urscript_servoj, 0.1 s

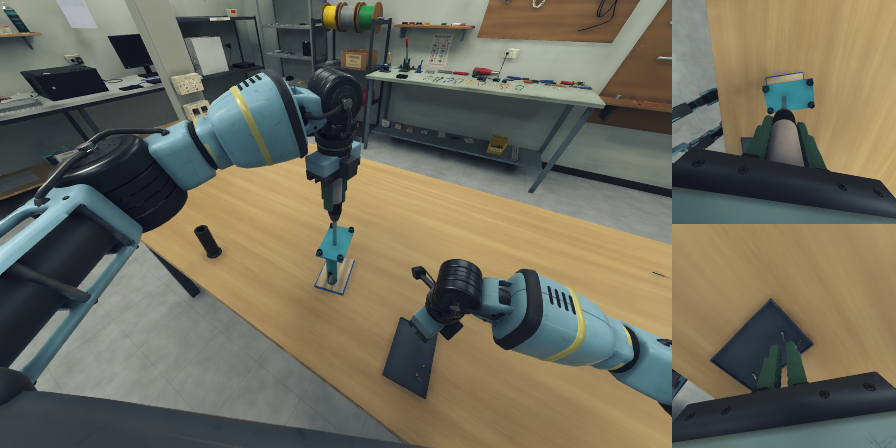R joints 76 43 -76 115 -119 90 30, 405 -178 44, 0 1 -100, 63 -78 0, 9. L joints 115 12 -79 70 -91 102 -66, 569 55 292, 0 0 -100, 83 -55 0, 32. Torso joints 441. Base. Camera 175 9 598, 72 8 -69, 11 -99 0
servoj([1.3198, 0.7448, -1.3201, 2.0049, -2.0768, 1.5759, 0.5194]) # right
rq_move(234) # right
servoj([2.0155, 0.2133, -1.3848, 1.2194, -1.5938, 1.7716, -1.1521]) # left
rq_move(181) # left
set_torso([0.441])
set_base([0.000, 0.000, 0.0000])

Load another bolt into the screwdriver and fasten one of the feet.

servoj([1.3200, 0.7422, -1.3452, 1.9815, -2.0873, 1.5459, 0.3952]) # right
rq_move(233) # right
servoj([2.0038, 0.2142, -1.3908, 1.2193, -1.5988, 1.7612, -1.1546]) # left
rq_move(204) # left
